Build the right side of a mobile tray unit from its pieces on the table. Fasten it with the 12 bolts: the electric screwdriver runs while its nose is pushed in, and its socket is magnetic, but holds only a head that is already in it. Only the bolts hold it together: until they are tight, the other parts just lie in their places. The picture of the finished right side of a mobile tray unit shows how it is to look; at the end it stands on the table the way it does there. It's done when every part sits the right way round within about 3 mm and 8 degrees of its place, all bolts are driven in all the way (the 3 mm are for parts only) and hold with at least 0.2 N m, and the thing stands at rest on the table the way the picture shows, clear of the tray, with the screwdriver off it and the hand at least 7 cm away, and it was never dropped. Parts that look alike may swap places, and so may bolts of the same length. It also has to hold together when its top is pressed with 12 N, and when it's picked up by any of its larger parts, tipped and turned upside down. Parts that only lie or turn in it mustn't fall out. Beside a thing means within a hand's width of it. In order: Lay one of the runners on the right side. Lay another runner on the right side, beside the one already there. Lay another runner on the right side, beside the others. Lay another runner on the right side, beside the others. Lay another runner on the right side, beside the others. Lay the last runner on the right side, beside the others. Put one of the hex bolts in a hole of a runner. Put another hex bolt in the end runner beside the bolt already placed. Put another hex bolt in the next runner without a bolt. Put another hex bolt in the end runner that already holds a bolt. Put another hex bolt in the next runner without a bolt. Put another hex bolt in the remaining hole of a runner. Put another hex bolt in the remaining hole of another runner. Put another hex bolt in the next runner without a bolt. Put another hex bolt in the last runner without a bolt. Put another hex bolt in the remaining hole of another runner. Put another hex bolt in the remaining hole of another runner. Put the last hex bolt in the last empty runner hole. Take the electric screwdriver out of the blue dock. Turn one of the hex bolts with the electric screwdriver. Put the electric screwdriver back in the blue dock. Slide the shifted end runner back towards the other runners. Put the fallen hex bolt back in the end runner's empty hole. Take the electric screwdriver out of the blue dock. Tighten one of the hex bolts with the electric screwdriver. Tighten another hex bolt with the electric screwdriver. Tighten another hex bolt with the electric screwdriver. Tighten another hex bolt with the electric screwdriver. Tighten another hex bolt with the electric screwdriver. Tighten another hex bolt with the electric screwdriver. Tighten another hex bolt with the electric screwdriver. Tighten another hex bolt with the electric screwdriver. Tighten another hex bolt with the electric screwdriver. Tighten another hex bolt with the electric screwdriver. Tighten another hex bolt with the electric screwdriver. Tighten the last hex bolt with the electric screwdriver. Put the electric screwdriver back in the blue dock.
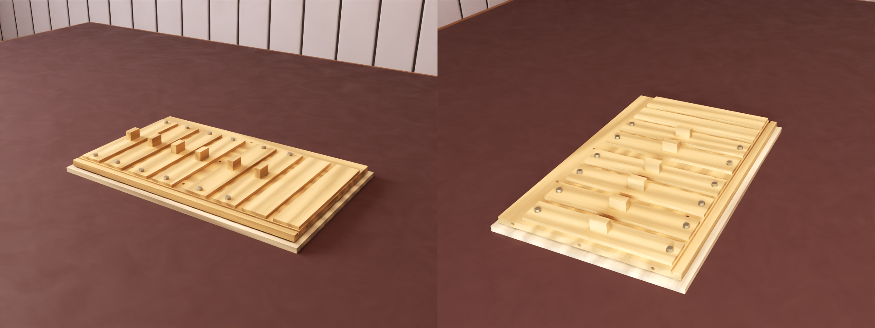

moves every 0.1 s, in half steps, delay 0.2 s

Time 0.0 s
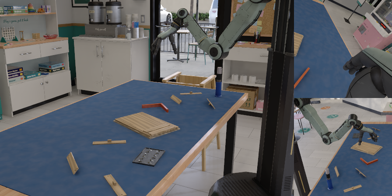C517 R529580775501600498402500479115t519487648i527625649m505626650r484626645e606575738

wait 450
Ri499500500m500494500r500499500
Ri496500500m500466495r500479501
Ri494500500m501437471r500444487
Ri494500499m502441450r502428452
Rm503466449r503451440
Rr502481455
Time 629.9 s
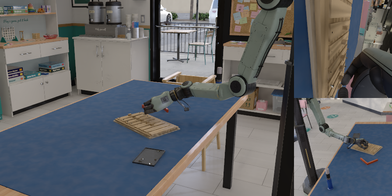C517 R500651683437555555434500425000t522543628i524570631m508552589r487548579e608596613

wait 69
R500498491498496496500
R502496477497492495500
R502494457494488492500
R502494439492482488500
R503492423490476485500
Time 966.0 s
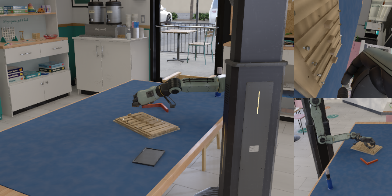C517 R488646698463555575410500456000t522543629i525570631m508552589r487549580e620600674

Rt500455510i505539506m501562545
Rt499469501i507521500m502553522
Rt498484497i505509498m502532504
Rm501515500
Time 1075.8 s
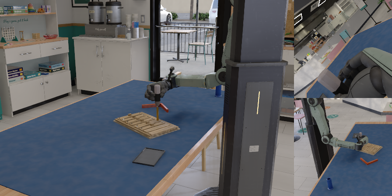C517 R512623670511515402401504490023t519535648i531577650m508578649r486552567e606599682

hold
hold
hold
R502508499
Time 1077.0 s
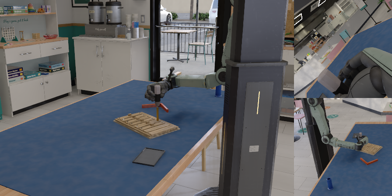C517 R512623670511515402401504490023t519535648i531577650m508578649r486552567e606599682

hold
Ri497479492
Rt504536485i496476491m499478490
Rt503537485i496477492m499480491
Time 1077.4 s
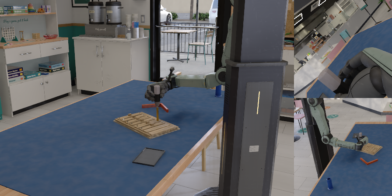C517 R512623670511515402401504490023t519537647i531578650m508579650r486552567e606599682

R502508499t503538484i496478492
hold
hold
hold
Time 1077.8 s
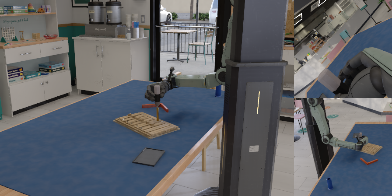C517 R512623670511515402401504490023t519536648i531577650m508579650r486552567e606599682

hold
hold
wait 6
Rt503538484
hold
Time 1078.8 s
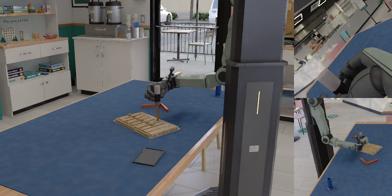C517 R512623670510515402401504490023t519536648i531577650m508578650r486552567e606599682

hold
hold
hold
hold
hold
Rt502538484
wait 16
Rt502538484
hold
hold
hold
hold
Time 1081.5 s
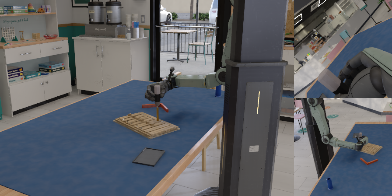C517 R512623670510515402401504490023t519536648i531577650m508578650r486552567e606599682

hold
hold
hold
Rt501538484
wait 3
R504508494504500503500
R513504485511500508500
R520500477518500514500
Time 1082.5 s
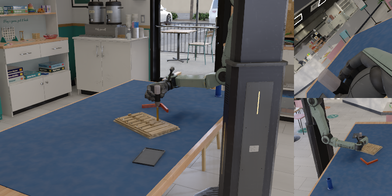C517 R512623670510515402401504490023t518536648i531577650m508578650r486552567e606599682

R526502472521500516500
R528504471523500520500
R530506470524500522500m500480491
R526506472520500519500
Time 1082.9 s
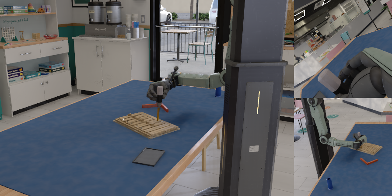C517 R515623665509527404401496490023t518536648i530577650m507579650r486552567e612600678

R519506480514500515500
R510502489509500509500m499481492
R502494495
R497488499
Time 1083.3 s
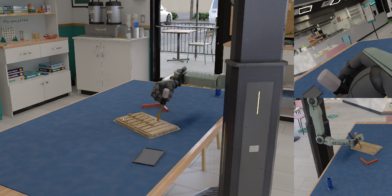C517 R521624660504543410402483488023t518536648i531577650m509578650r486552567e621600672

R495482503496498497500t503538484
R495480507489496492500m498480491
R494478510485496487500t508538485i497482493
R490482511482494482500t509538485
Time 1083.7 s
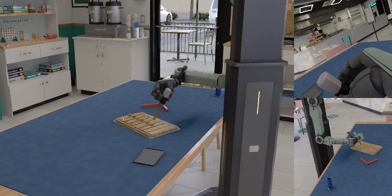C517 R521621659504544410402484488022t513536648i530575650m510580650r486552567e622600672

R490488511479492479500m498479491
R491496509479492479500t509539484
R494500505482494480500i498481493
R495500503486496485500t509539484
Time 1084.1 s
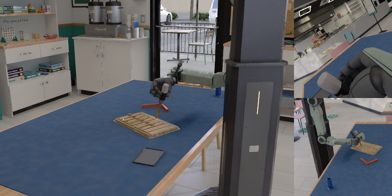C517 R519617662513529405401494485023t514535648i530575650m509579650r486552567e615600676

R498500501490498489500
R500500500495498494500
hold
R500498500
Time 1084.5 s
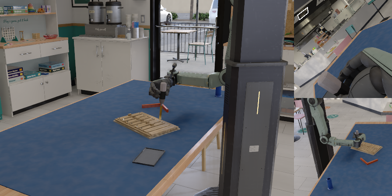C517 R518617662519516403402504482023t515535648i530576650m508579650r486552567e610600679

Rt509539484
hold
hold
hold
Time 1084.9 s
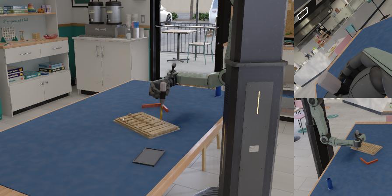C517 R518617662520515403402505481023t516535648i530576650m508578649r486552567e610600679

hold
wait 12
Rt508540483
hold
hold
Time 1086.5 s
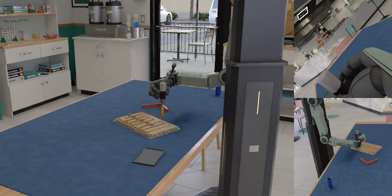C517 R518617662520515403402505481023t517535648i530576650m508578649r486552567e610600679

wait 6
Rt508540483
hold
hold
hold
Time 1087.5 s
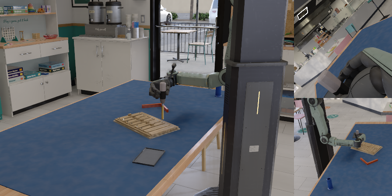C517 R518617662520515403402505481023t518535648i530576650m508578649r486552567e610600679

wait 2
R500500500t506540483m499482492
R498508501
R496512502
hold
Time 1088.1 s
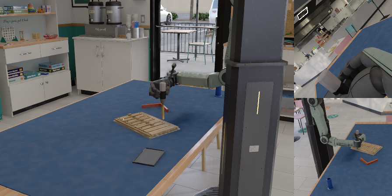C517 R518617662520515403402505481023t518535648i530576650m508577649r486552567e610600679

hold
R500500500
hold
hold
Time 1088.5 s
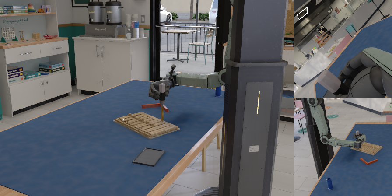C517 R517619663520515403402505481023t518535648i530576650m508578649r486552567e609600680

R500498500
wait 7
R500500500
R500502500
R500504500
R500506500
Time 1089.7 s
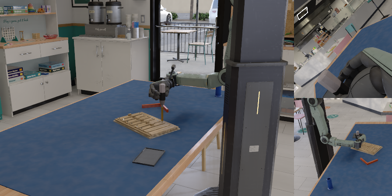C517 R517619663520515403402505481023t518535648i530576650m508578649r486552567e609600680

R500504500
R500502500
hold
hold
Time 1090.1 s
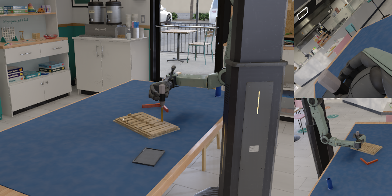C517 R517620662520515403402505481023t518535648i530576650m508578649r486552567e609600680

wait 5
R500502500
R500504500
R500506500
hold
hold
R500504500
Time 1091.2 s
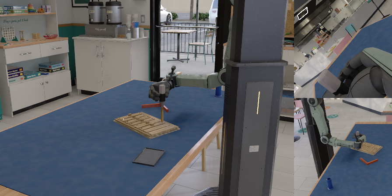C517 R517621663520515403402505481023t518535648i530576650m508578649r486552567e609600680

R500506500
hold
hold
hold
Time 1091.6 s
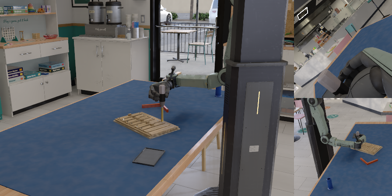C517 R517621663520515403402505481023t518535648i530576650m508577649r486552567e609600680

R500504500
R502506499
hold
Rt505540483
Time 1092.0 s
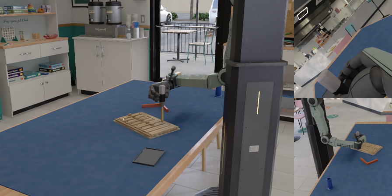C517 R517621663520515403402505481023t518535648i530576650m508577649r486552567e609600680

R500506500
hold
hold
R499506498
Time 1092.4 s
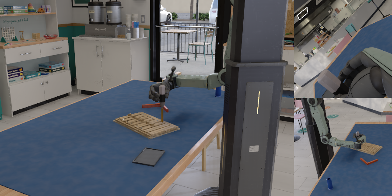C517 R517622663520515403402505481023t518535648i530576650m508578649r486552567e609600680

hold
hold
R500506500
hold
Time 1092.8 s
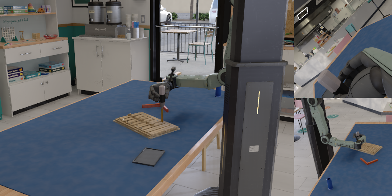C517 R517622662520515403402505481023t518535648i530576650m508577649r486552567e609600680

hold
R502506499
hold
hold
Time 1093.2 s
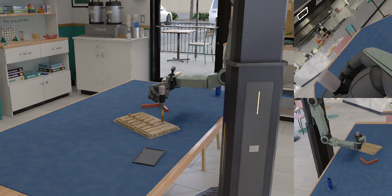C517 R517622663520515403402505481023t518535648i530576650m508577649r486552567e608600680

R500506500
R500508500
hold
hold
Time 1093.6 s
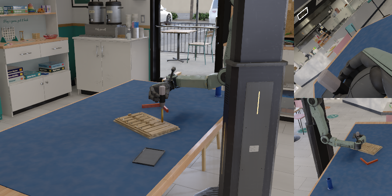C517 R517622663520515403402505481023t518535648i530576650m508577649r486552567e608600680

hold
hold
hold
R502508499
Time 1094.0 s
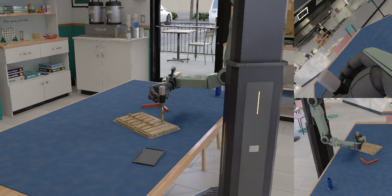C517 R517622663520515403402505481023t518535648i530576650m508577649r486552567e608600680

hold
R500506500
hold
hold
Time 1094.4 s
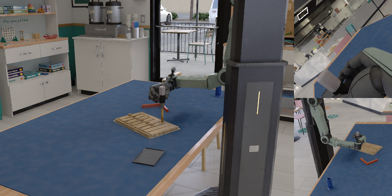C517 R517623663520515403402505481023t518535648i530576650m509578649r486552567e608600680

Rt504540483
R502508499
hold
hold
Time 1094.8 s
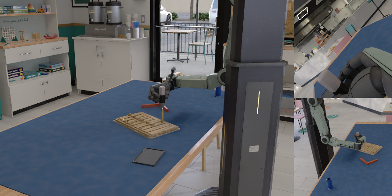C517 R517623663520515403402505481023t518535648i530576650m509577649r486552567e608600680

hold
hold
hold
hold
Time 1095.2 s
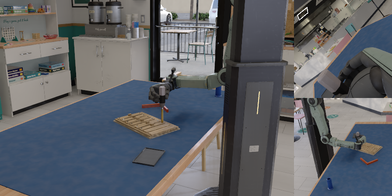C517 R517623663520515403402505481023t518535648i530576650m509578649r486552567e608599680

hold
R499508498
Rt504537485i497478492m498479490
hold
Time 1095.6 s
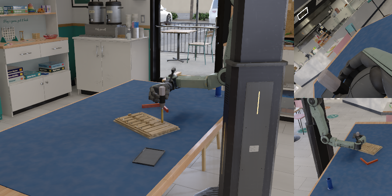C517 R518623663520515403402505481023t518536648i530578650m509579650r486552567e608599680

Rt504538484
hold
hold
hold
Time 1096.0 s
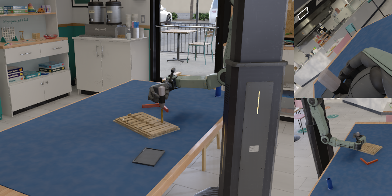C517 R517623663520515403402504481023t519536648i530577650m508578650r486552567e608599680

hold
hold
Rt503538484
hold
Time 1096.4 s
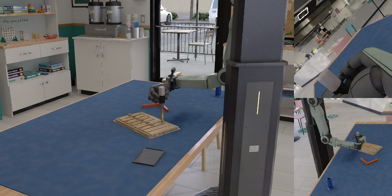C517 R517623663520515403402504481023t519536648i530577650m508578650r486552567e608599680

hold
hold
hold
R499506498
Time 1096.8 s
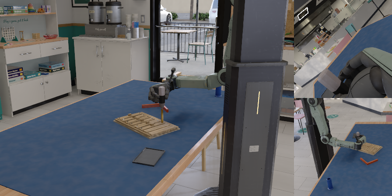C517 R517623663519515403402504481023t518536648i530577650m508578650r486552567e608599680

R492502493507500492500
R483500484515500484500
R475500476516500479500
R472502474519500475500
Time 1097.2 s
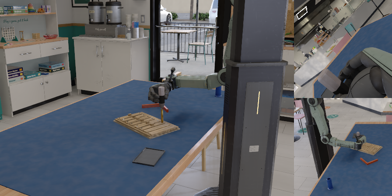C517 R516623662520516403402507481023t518536648i530577650m507578650r486552567e608599680

R470506474522502476500
R471506476522502476500
R477504480517500481500
R485502487512500488500
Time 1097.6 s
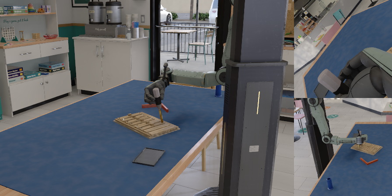C517 R510623657523525406405526483023t518536648i530577650m507578649r486552567e605599680

R493494495
R497486499
R500478500497500504500
R499474498495500507500
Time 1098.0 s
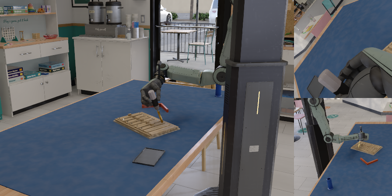C517 R507624654526531409408538486023t517536648i530577650m507578650r486552567e601599681

R489474490489500514500
R474474479483500519500
R457482465478500524500
R445492455477500526500
